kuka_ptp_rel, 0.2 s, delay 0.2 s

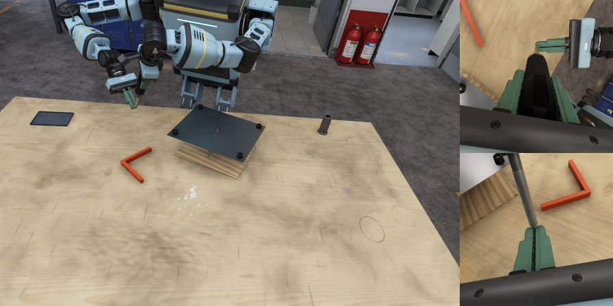R joints 95 66 -94 128 -126 28 20, 462 -154 141, 45 64 -62, 82 -58 0, 2. L joints 114 4 -72 62 108 -93 7, 521 -71 297, -29 -40 -87, -74 -49 47, 33. Torso joints 425. Base. Camera 1400 411 837, -75 -13 -65, -25 96 10

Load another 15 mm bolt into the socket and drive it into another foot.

R: PTP_REL {A1 -0.10, A2 0.03, A3 -0.02, A4 -0.04, A5 -0.02, A6 -0.08, A7 -0.07}
R: GRIP(16.7)
L: GRIP(0.0)
